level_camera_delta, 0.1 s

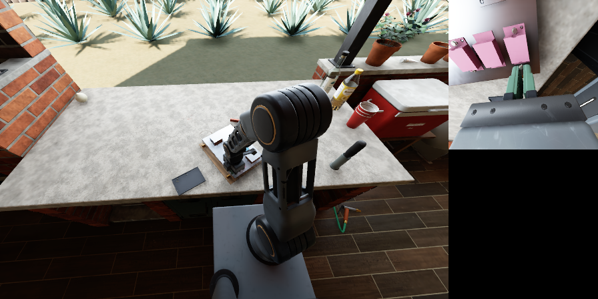R 45 652 351, 3 100 2, 58 0 -81, 6. Base. Head -4 54. Camera 716, 0 81 59, 100 0 0

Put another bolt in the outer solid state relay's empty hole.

R502502501500500500494 B500500500 E499500
